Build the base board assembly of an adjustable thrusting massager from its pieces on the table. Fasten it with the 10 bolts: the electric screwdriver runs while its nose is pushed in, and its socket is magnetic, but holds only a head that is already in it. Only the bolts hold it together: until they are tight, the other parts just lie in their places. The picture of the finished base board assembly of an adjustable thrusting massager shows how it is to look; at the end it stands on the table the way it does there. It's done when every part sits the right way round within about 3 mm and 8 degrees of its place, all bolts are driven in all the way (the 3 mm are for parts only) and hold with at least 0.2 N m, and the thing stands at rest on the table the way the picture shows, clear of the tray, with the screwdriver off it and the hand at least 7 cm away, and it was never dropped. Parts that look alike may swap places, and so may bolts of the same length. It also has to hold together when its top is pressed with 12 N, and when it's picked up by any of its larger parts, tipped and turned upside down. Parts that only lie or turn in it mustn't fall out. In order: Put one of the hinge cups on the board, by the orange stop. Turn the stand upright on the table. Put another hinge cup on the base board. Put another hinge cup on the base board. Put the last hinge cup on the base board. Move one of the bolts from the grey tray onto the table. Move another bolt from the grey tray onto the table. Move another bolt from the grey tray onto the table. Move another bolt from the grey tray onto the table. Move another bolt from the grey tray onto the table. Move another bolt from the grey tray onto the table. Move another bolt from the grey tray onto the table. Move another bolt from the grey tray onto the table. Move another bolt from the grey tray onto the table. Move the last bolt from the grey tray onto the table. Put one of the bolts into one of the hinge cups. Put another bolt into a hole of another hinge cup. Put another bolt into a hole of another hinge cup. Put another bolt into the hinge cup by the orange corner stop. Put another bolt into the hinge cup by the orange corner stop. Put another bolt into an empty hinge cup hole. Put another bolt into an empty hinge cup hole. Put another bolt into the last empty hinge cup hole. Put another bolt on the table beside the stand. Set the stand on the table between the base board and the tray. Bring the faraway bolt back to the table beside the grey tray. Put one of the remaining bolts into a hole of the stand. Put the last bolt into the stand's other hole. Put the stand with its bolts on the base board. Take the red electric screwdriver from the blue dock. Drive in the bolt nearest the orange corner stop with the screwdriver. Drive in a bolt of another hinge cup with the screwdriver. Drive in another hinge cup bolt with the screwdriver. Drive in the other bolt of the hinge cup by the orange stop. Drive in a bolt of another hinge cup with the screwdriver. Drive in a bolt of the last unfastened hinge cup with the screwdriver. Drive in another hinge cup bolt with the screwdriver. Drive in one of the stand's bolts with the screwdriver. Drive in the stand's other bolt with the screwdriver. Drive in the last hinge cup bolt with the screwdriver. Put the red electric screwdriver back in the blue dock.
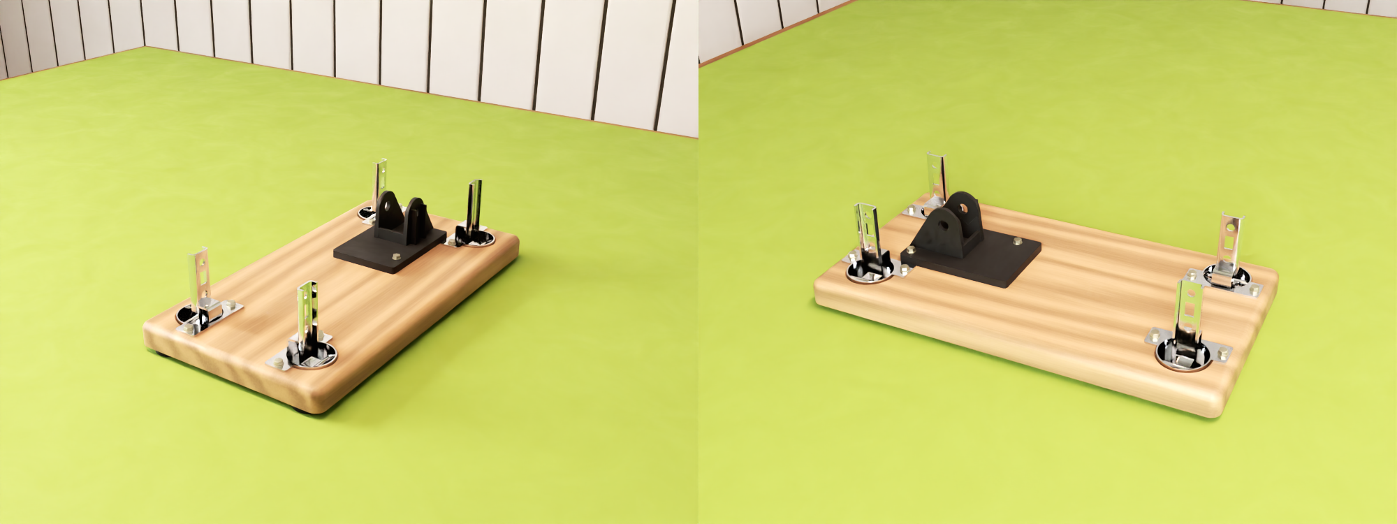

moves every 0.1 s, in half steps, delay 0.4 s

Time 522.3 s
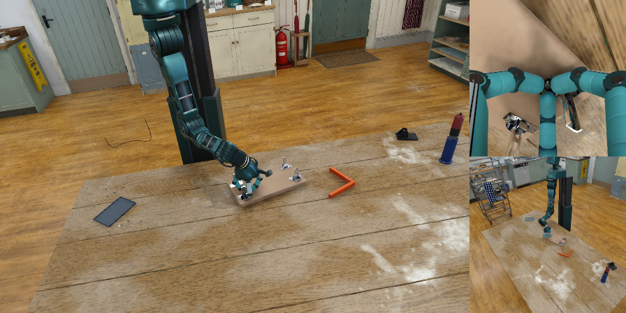C534 R498707494500600499418500443011t500486637i511507637m488507636e446651539

R500492500500500500500
R499492498510500499500
R501490498513500500500
R501488498515500500500
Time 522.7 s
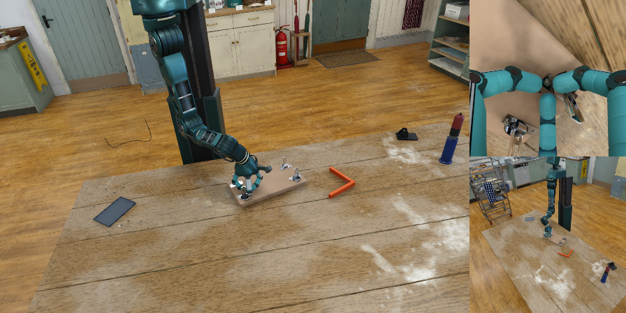C534 R498706494499599487418492444015t500484637i513508637m486508636e444652543

R499488498515500500500
R499490498512500498500
hold
hold
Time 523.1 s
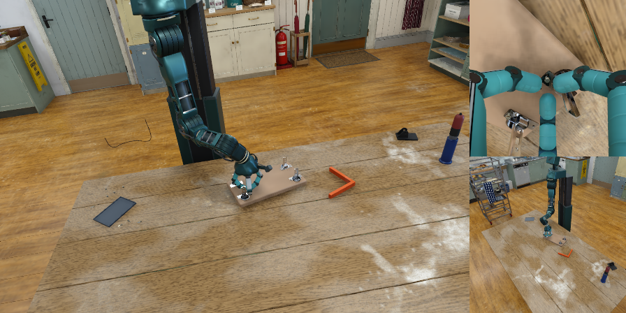C534 R498704494500600493418495443015t500484637i513508637m486508636e445651542

hold
hold
hold
hold
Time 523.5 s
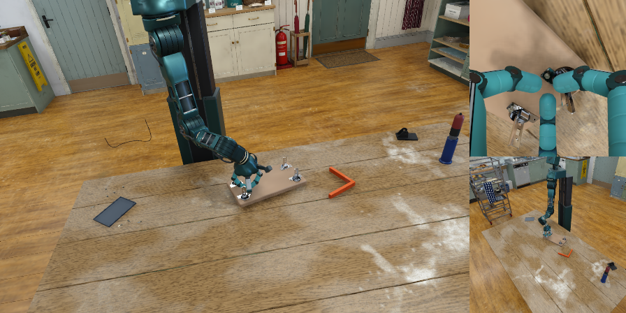C534 R498702494500600500418500443015t500484637i513508637m486508636e446651539

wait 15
R500494500
R500484500
R500470500
R500460500
R496464501495496497500
R492474500491492492500
R480484498486486490500
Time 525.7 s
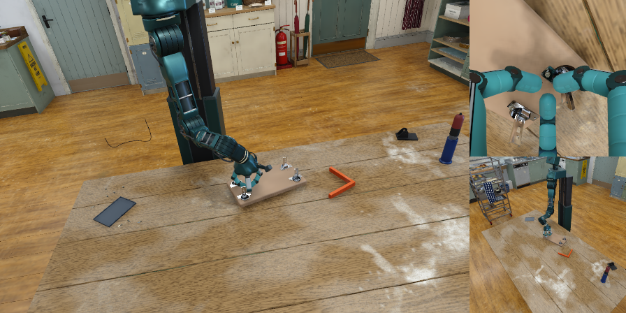C534 R498701494500600500418500443015t500484637i513508637m486508636e446651538

R470488497479480486500
R461492495475474487500
R455496495472470490500
R450500492469466495500
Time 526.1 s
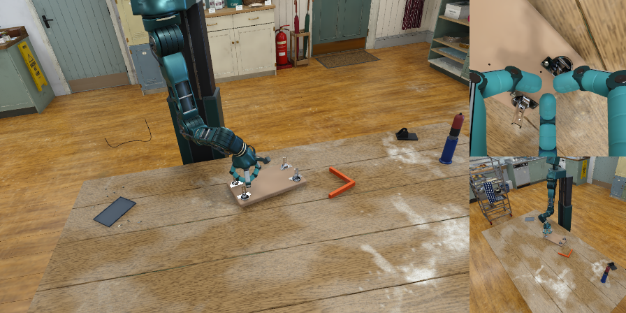C534 R498693494503600496419500441015t500484637i513508637m486508636e446651539

R448502493466464500500
R445502490464464507500
R442504488464462513500
R440504489466462519500
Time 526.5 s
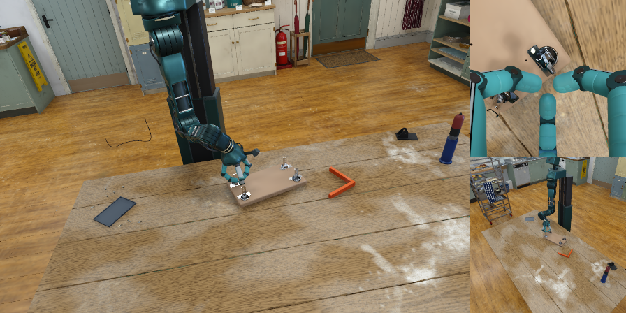C534 R490691493515597480432496427015t500484637i513508637m486508636e439652547

R438502489465464523500
R433504487466464531500
R429506486467462541500
R429508486471462549500
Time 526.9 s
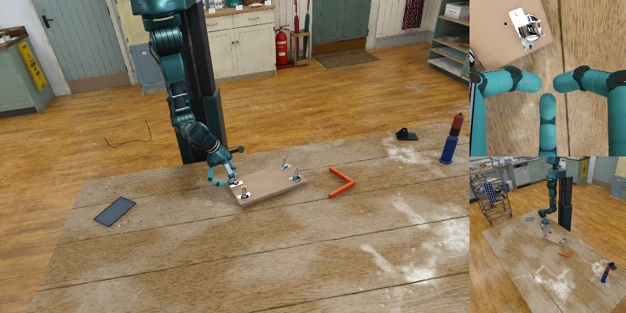C534 R478692490520590460455473415015t500484637i513508637m486508636e435652557

R429508486474464554500
R429506486481466556500
R429506486486466558500
R430508484495468560500
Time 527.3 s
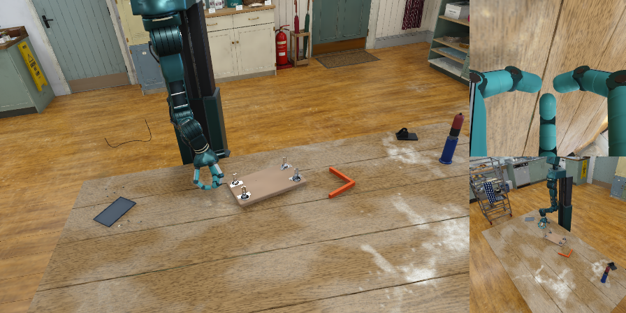C534 R463692487515581444489445417015t500484637i513508637m486508636e432652565

R430510484502470562500
R430510482508468560500
R431508479515466558500
R431510479523466556500
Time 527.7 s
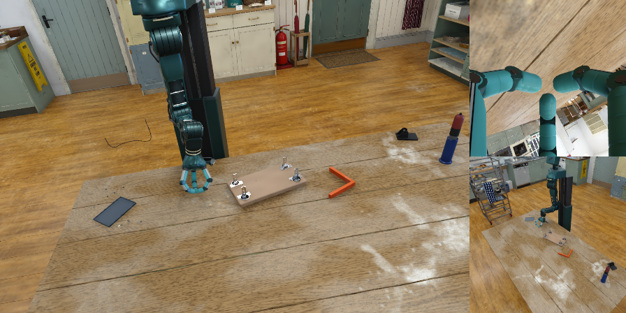C534 R447694484500576435535439429015t500484637i513508637m486508636e430651570

R432512481526466553500
R432512481533464546500
R432512483537462541500
R432514481542460535500
